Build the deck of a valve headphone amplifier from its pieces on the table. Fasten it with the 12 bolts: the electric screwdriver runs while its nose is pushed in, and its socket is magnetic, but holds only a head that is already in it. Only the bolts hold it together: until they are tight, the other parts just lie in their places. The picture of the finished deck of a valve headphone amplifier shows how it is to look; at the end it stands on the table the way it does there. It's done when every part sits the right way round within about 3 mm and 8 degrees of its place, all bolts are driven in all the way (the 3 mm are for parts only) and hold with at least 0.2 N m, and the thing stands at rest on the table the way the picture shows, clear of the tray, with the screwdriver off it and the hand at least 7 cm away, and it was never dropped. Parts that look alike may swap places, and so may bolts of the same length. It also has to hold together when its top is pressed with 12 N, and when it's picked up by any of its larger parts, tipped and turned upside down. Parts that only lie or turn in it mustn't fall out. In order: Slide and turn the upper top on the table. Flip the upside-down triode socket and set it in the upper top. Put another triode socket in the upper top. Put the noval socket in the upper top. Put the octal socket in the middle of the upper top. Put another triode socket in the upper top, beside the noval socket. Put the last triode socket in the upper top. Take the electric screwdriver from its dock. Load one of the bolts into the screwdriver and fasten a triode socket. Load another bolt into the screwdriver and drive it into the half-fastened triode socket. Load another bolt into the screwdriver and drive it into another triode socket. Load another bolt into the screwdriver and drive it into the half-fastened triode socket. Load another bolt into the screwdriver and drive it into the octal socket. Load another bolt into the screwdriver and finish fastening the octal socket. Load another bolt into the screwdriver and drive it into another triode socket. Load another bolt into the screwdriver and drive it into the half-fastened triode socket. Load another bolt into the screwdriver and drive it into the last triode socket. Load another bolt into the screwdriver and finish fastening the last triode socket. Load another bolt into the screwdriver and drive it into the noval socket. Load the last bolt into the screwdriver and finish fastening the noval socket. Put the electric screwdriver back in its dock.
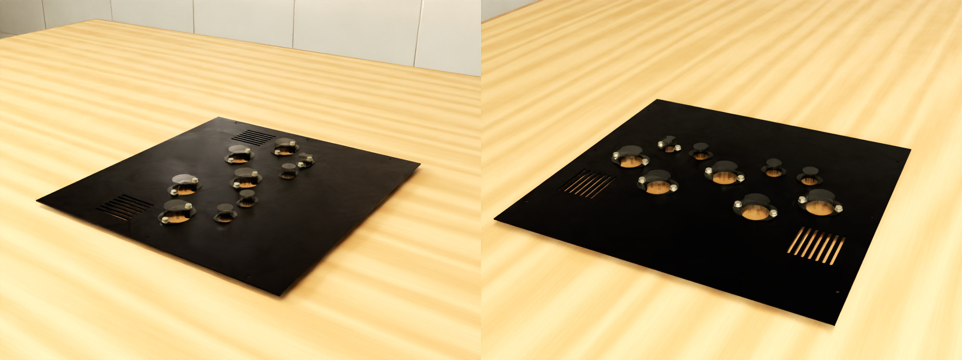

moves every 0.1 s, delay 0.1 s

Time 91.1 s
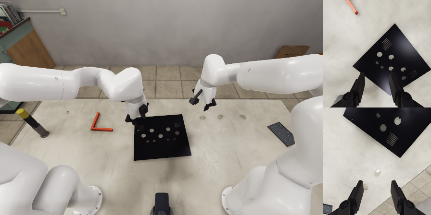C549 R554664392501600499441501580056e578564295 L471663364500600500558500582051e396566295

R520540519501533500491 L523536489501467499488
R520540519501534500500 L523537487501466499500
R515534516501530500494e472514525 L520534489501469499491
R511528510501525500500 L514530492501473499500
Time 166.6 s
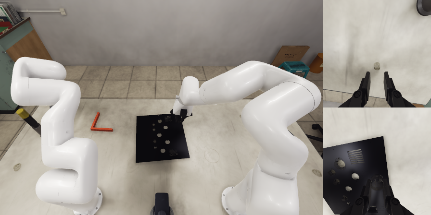C549 R521687385489599499599511494024e557569302 L341690413500600500402500478029e411591341

R457507486500490502500
R473514491501492502500
R491520497
R501521500500498501500
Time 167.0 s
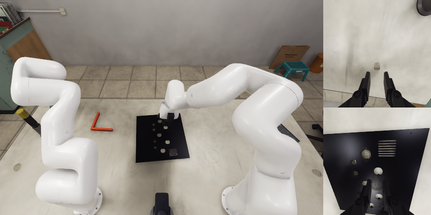C549 R504689380487599498599513508024e552571302 L341690413500600500402500478029e411591341

R500516501
R500510501
R500504501
hold
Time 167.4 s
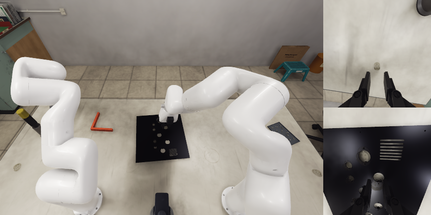C549 R504696380486599497599514510024e548574305 L341690413500600500402500478029e411591341

hold
hold
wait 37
R500503501
R500506503501501500500
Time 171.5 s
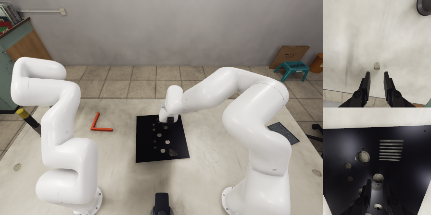C549 R504696380486599498599514510024e548574305 L341690413500600500402500478029e411591341

R500506503
hold
hold
hold
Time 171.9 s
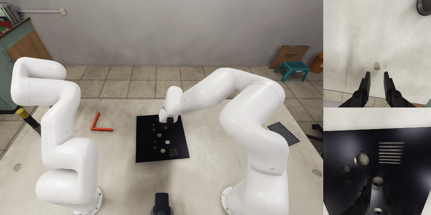C549 R504698381486599499599514509024e547575306 L341690413500600500402500478029e411591341

hold
hold
R501500500
R502500500
R502500500500500499500e503499503
R502500501
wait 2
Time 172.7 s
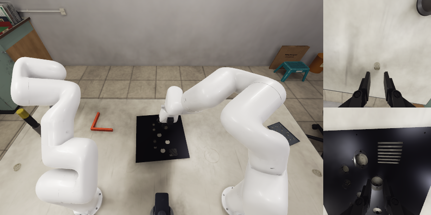C549 R505698381487599499599513509024e548575307 L341690413500600500402500478029e411591341

hold
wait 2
R501501500500500498500
R500502500500500494500
R499503500500500490500e483507493
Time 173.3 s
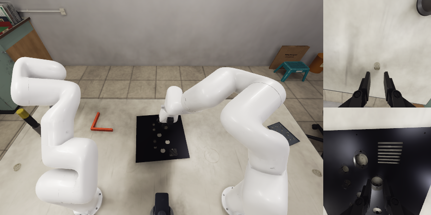C549 R505698381488599498599512509024e548575307 L341690413500600500402500478029e411591341

R499502500501500489500
hold
hold
hold
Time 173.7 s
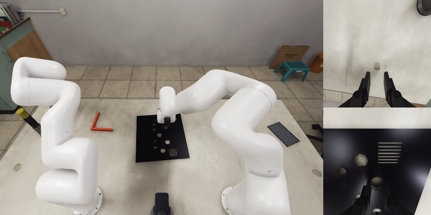C549 R504698381499600499600501509024e543577304 L341690413500600500402500478029e411591341

L500500500
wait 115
R500501500500500499515
hold
R500500500500500500510
hold
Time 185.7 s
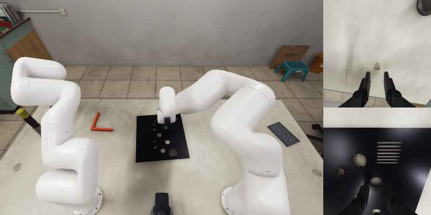C549 R505699381500600499600500509038e542577304 L341690413500600500402500478029e411591341

R499494500
R499484500500499500500
R502473501500498500500
R517469504500496500500
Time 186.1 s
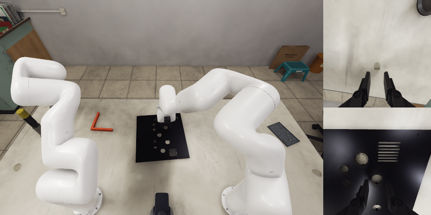C549 R504694381500600500600500510036e544576304 L341690413500600500402500478029e411591341

R534473505500494500500
R548482509500493500500
R552491508500492500500
R557496509500492499500
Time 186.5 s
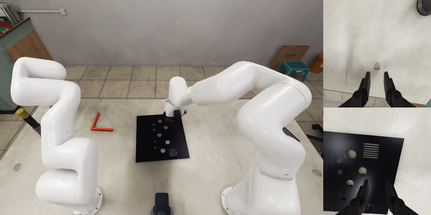C549 R518685384500600500598500519036e555570301 L341690413500600500402500478029e411591341

R555497509500492500500
R552498509499492500500
R552499510500492500500
R552498511500492500500e510498501
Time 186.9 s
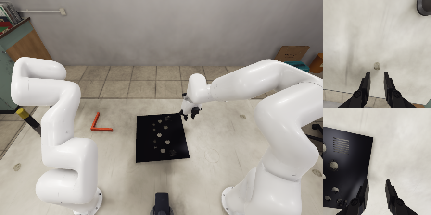C549 R541684387500600499595500530036e564567301 L341690413500600500402500478029e411591341

R553498511500492500500
R555499510500492499500
R557500509500493499504
R556499509500492500500
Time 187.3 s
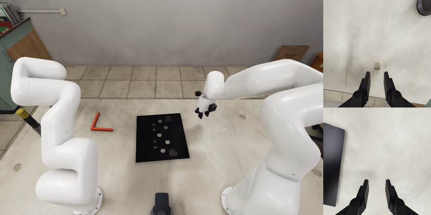C549 R563683392500600500591500540036e568566302 L341690413500600500402500478029e411591341

R557498510500492500500
R554499510500492500500
R555500511500492500500
R554500512500493500500
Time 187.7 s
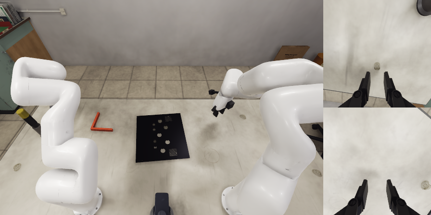C549 R586683396500600499586501551040e571567306 L341690413500600500402500478029e411591341

R553498512500493500500e499508519
R554497509500492499500
R553496508501492499503
R555498509500492500503
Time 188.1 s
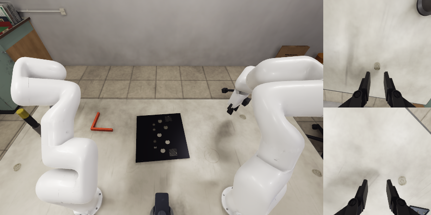C549 R607682400500600499580500560040e571570313 L341690413500600500402500478029e411591341

R553502510500492500503
R543510509500493500503
R530517506501494500503
R516521502500496500496
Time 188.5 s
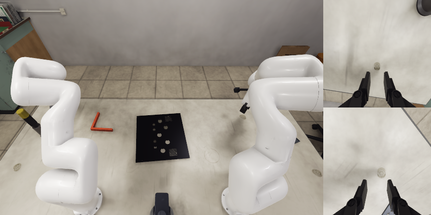C549 R627684404500600499573501568043e575575323 L341690413500600500402500478029e411591341

R507520500
R500513500
R500505499
hold
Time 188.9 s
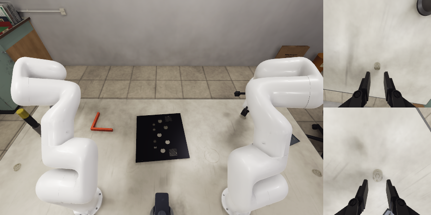C549 R630691404500600499572501570039e577578328 L341690413500600500402500478029e411591341

hold
hold
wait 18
L500501500
L500509500e502505504
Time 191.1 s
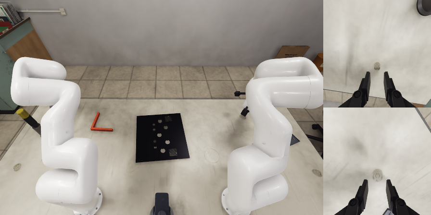C549 R629691404500600499572501570039e577578328 L341690413500600500402500478029e411591341

L500517499
L501520498
L500515498
L501513499
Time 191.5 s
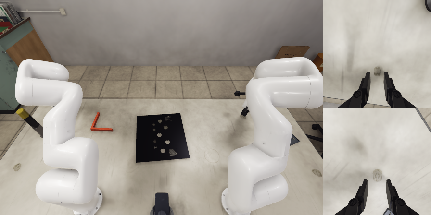C549 R629691404500600499572501570039e577578328 L341696413500600500402500478029e411593343

L502513500
hold
L499502500
hold
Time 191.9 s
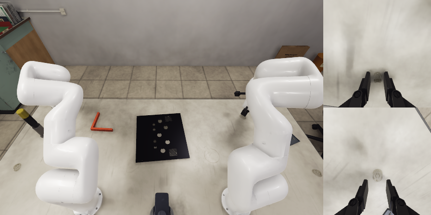C549 R630691404500600499572501570039e577578328 L342700412500600500402500478029e411595344

L501500500500500500478
hold
hold
hold
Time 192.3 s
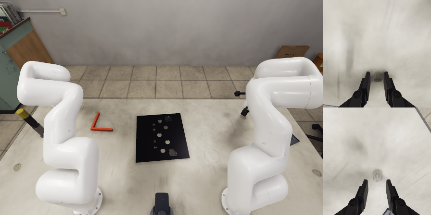C549 R629691404500600499572501570039e577578328 L342700412500600500402500478027e411595344

hold
hold
hold
hold
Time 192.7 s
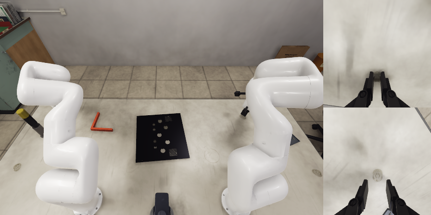C549 R629691404500600499572501570039e577578328 L342700412500600500402500478015e411595344

hold
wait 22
L500492499
L500483498500502500500
L505474497500509501500
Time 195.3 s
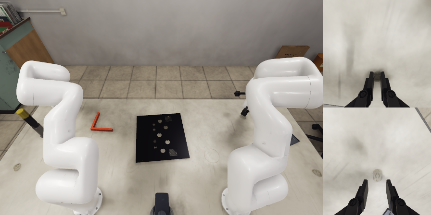C549 R630691404500600499572501570039e577578328 L342698412500600500402500478014e411594344

L513474494499516501500
L529481489499524501500
L540490483499528502500e521474475
L551499478498531502500
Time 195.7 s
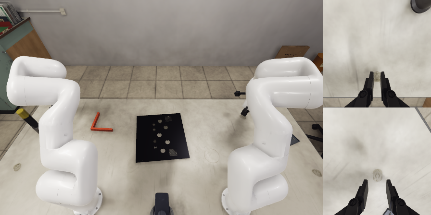C549 R629691404500600499572501570039e577578328 L349689409499600500400499504014e414586337

L552499479499531502500
L549499478498530502500
L550502477498530501500
L552501477498531501500
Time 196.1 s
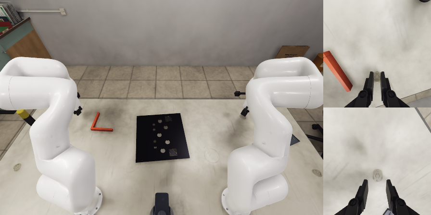C549 R629691404500600499572501570039e577578328 L370689400496600500411496545014e421576325

L549498476498530502500
L549498477497530501500
L550499478497530501500
L550499478497530501500
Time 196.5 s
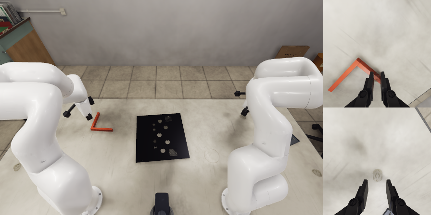C549 R630691404500600499572501570039e577578328 L391688390494600499439497579014e421568310

L552499478497530501500
L552499477497531501500
L551500477497531502500
L549500478497530501500
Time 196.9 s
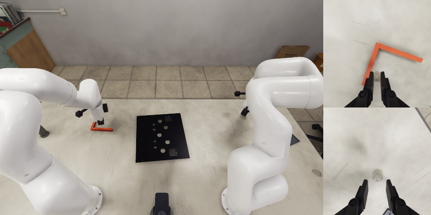C549 R629691404500600499572501570039e577578328 L411688381491600499478499597014e418565299

L550500479496530501500
L549499479496529501500
L554498479496530501500
L553499479496530501500
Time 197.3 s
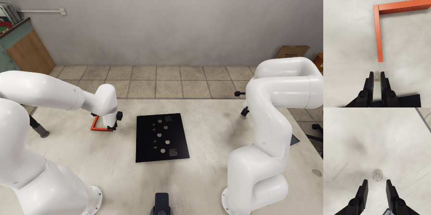C549 R629691404500600499572501570039e577578328 L432688372488599499520503598014e416563293

L554501477495531501500
L551500478495530501500
L550497479495529501500
L552496480495530501500
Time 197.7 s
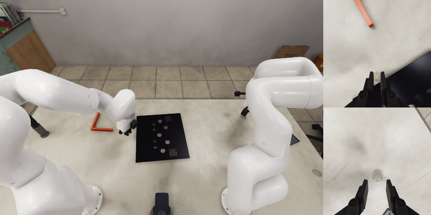C549 R629691404500600499572501570039e577578328 L453688363486599498559510580014e419563292

L552498479495530501500
L552499477495530501500
L551499477495529501500
L551502478495529501500
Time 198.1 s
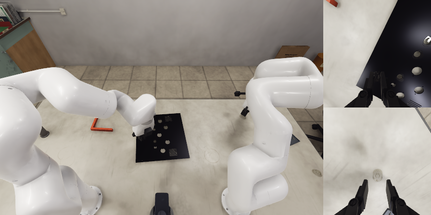C549 R629691404500600499572501570039e577578328 L474687355483599498587516548014e425564293

L548507481494528501500
L532514488495522500500e527507505
L513521495497515500500
L500522501499507500500
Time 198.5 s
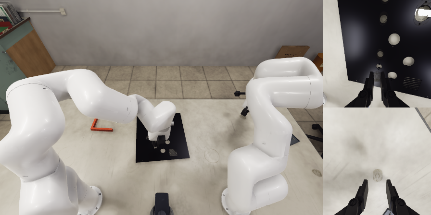C549 R629691404500600499572501570039e577578328 L491691348481598497597519513014e435567296

L498520501
L499512500500501499500
L499505500
hold
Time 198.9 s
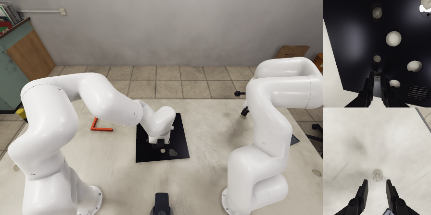C549 R630691404500600499572501570039e577578328 L490697348481598497598519508014e441569298

hold
hold
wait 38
L499502500501499500500
L498503501
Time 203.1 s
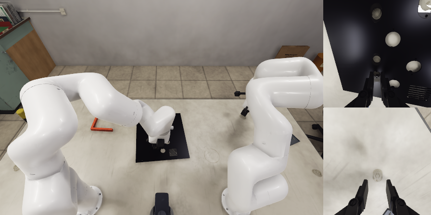C549 R629691404500600499572501570039e577578328 L490697348481598497598519509014e441569298

hold
L498501501
hold
hold
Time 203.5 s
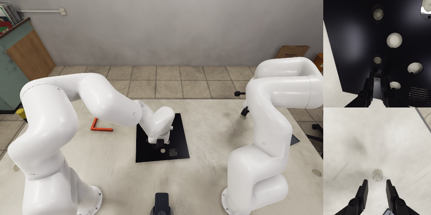C549 R629691404500600499572501570039e577578328 L490698348481598498598519510014e441569298

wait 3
L501501500
L502501500500500499500
hold
hold
L501500500
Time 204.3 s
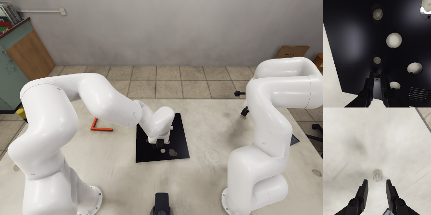C549 R629691404500600499572501570039e577578328 L490698348482598498598518510014e441569298

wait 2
L501500500500500499500
L501501499500500497500
L501502499500500493500e489497502
L500502499500500488500
L499502499501500486500
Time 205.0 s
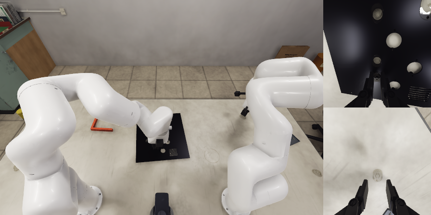C549 R629691404500600499572501570039e577578328 L490698348486599498599514510014e439568298

L498501500502500490500
hold
hold
hold
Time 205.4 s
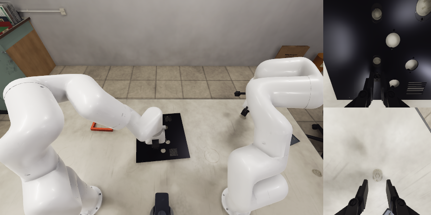C549 R630691404500600499572501570039e577578328 L489698348500600500600500510014e434566297

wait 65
L500501500500500500514
hold
L500500500500500500511
L500498500
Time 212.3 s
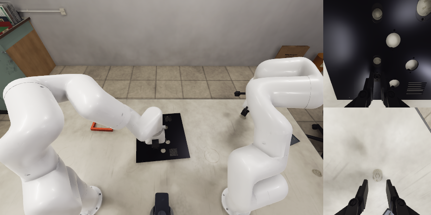C549 R629691404500600499572501570039e577578328 L489698348500600500599500510017e434566297

L501489500500499500500
L502479500500497500500
L494472499500491500500
L478473496500482500500
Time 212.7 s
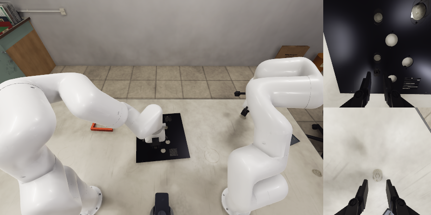C549 R629691404500600499572501570039e577578328 L490693348500600500599500513026e431565295

L461480495500475500500
L451489494500473500500
L444497492499472501505
L443500492500472501500
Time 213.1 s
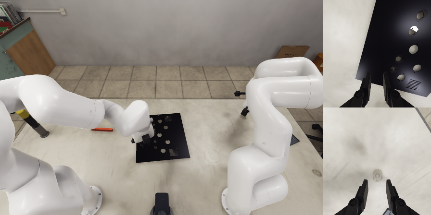C549 R630691404500600499572501570039e577578328 L473686346500600500589500546026e416563287

L444499492500472500503e470505464
L443498491500472500500
L444496491500473501500
L442497490499472501500
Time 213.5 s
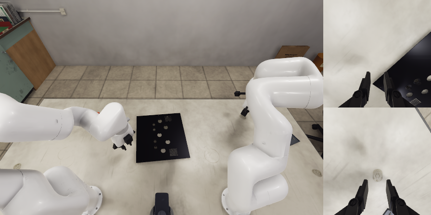C549 R629691404500600499572501570039e577578328 L450685343501600500564499577029e403565272

L443497492499472501500
L443498494500472501500
L444498495500472501503
L445499493500472501500
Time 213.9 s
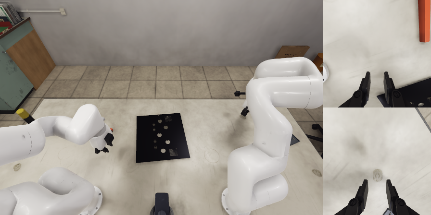C549 R630691404500600499572501570039e577578328 L427684339501600500529500596029e398572253

L444498493500472501500
L444499493500472501500
L443498495500471501500
L444498494499472502500
